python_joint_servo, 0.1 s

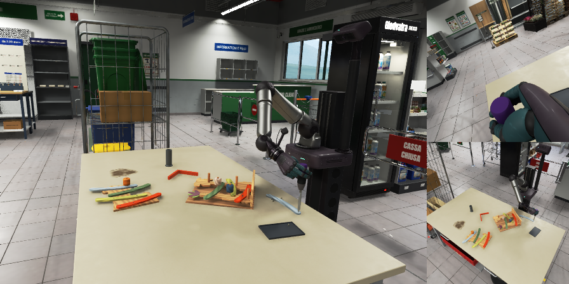R joints 9 53 46 99 46 43 -52, 372 380 184, -74 43 -51, 51 86 -2, 2, tips 15 39 123, 24 55 124, 6 56 124, -10 44 56, -22 42 51. Torso joints 643. Base. Camera 1203 1310 573, -38 -90 -22, -92 39 3
arm.servo_j([0.158, 0.933, 0.810, 1.735, 0.801, 0.746, -0.907])
arm.gripper.move(0.002)
arm.move_thumb(0.015, 0.039, 0.123)
arm.move_index(0.024, 0.055, 0.124)
arm.move_middle(0.006, 0.056, 0.124)
arm.move_ring(-0.010, 0.044, 0.056)
arm.move_little(-0.022, 0.042, 0.051)
torso.move(0.643)
base.move(0.000, 0.000, 0.000)

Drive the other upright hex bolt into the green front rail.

arm.servo_j([0.159, 0.938, 0.809, 1.736, 0.799, 0.743, -0.913])
arm.gripper.move(0.000)
arm.move_thumb(0.015, 0.045, 0.121)
arm.move_index(0.023, 0.052, 0.123)
arm.move_middle(0.006, 0.055, 0.123)
arm.move_ring(-0.011, 0.042, 0.056)
arm.move_little(-0.021, 0.041, 0.052)
